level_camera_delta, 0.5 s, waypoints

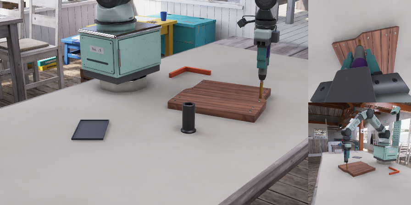R 368 428 1544, 0 100 0, -46 0 -89, 35. Camera 583, -1 34 94, 100 1 0

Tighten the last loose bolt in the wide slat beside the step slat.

R499491500499495500491
